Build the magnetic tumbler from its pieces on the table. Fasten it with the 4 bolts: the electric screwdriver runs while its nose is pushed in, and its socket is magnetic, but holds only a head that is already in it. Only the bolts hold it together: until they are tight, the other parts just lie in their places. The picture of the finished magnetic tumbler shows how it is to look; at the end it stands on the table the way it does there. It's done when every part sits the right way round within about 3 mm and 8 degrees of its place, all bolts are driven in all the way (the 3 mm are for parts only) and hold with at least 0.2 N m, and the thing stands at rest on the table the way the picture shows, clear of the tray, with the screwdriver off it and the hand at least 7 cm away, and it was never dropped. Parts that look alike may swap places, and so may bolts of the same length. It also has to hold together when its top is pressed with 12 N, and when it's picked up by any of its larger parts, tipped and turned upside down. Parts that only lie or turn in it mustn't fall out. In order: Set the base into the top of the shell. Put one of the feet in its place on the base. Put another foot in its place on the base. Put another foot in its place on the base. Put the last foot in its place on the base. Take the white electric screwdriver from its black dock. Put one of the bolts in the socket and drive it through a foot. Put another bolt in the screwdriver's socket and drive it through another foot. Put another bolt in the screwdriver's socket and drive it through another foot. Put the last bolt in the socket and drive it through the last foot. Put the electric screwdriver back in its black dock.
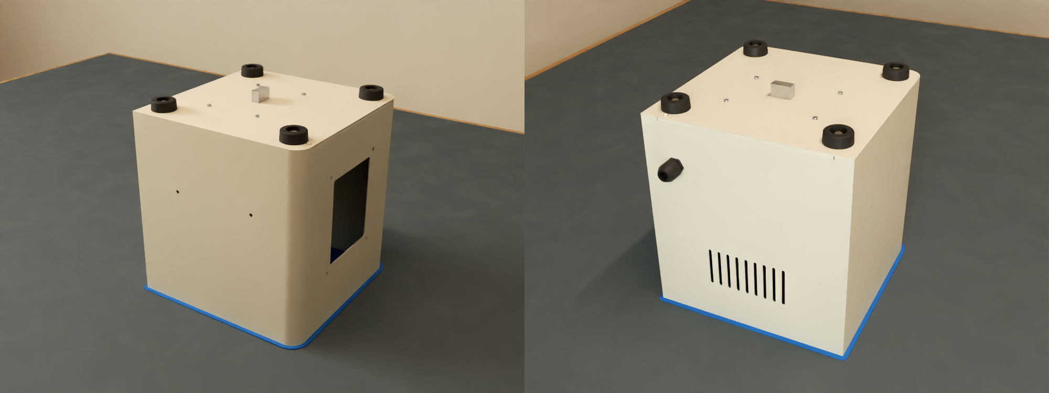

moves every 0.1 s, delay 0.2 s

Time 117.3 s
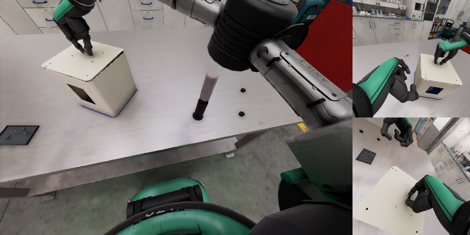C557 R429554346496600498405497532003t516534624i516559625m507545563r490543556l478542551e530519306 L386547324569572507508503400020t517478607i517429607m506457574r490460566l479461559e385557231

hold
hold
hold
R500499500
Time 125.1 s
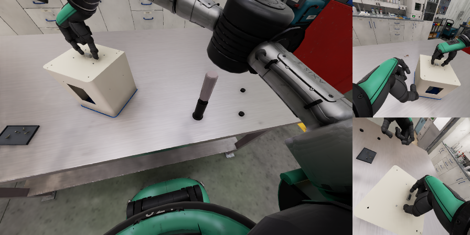C557 R429556346497600498405497532022t515521624i515574625m506543574r490540566l478539559e530521306 L386546324569572507508503400020t517478607i517429607m506457574r490460566l479461559e384557231

Rt500505499
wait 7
Rt499501500
hold
hold
hold
hold
Rt499500500
hold
hold
hold
hold
hold
Rt500499500
hold
hold
hold
R500497500
R500490500t500499501e499488498
R499477500
R500466499
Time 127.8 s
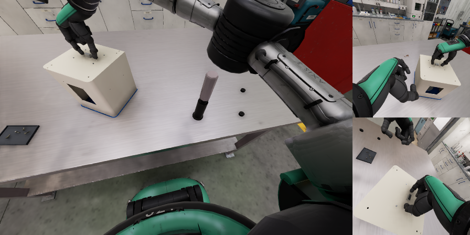C557 R429556346497600498405497532023t515521624i515574625m506543574r490540566l478539559e530519306 L386546324569572507508503400020t517478607i517429607m506457574r490460566l479461559e385557231

R500470499
R500478500t500500499
R500489501
R500495501
